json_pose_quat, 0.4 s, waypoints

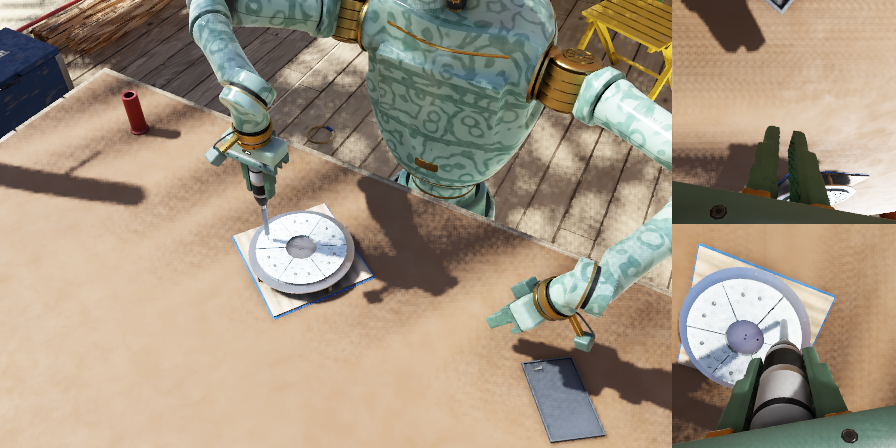R 547 -186 189, 0 1 -100, 1 -100 -1, 33. L 515 297 74, -1 -52 -85, 91 -37 21, 10. Base. Camera 1157 340 976, -57 -34 -75, -51 86 0
{"right": {"position": [0.547, -0.186, 0.189], "rotation": [0.004, -1.000, -0.004, -0.001], "gripper": 0.033}, "left": {"position": [0.515, 0.297, 0.074], "rotation": [0.226, 0.813, 0.516, -0.150], "gripper": 0.010}, "base": [0.000, 0.000, 0.000]}

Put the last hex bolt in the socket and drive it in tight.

{"right": {"position": [0.546, -0.186, 0.190], "gripper": 0.023}, "left": {"position": [0.524, 0.329, 0.068], "rotation": [0.123, 0.703, 0.683, -0.157]}}
